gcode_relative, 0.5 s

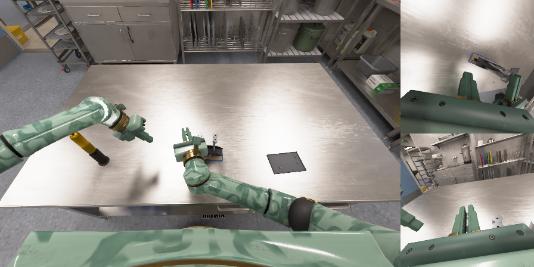R 476 57 932, 95 25 -17, 25 -97 1, 6. L 460 203 902, 5 -50 -86, 9 -86 50, 0. Base. Head 0 55. Camera 116 0 1431, 57 0 -82, 0 -100 0

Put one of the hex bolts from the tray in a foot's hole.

T1 G91 G1 X-1.5 Y0.2 Z-1.0 A0.0 B0.0 C0.0 S0.0
T2 G91 G1 X0.0 Y0.0 Z0.0 A0.0 B0.0 C0.0 S0.3
